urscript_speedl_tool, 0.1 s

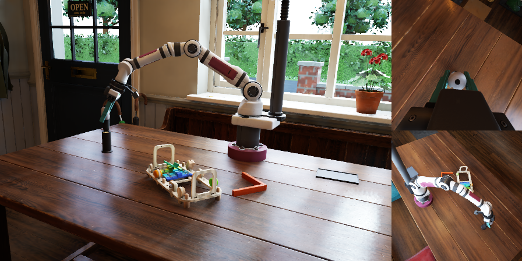R -385 321 1437, -43 91 0, 0 0 100, 35. Camera 471, 1 24 97, 100 -3 0

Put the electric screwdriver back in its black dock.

speedl(in_tool([-0.013, -0.006, 0.028, 0.00, 0.00, 0.00]), a=5)
rq_move(176)
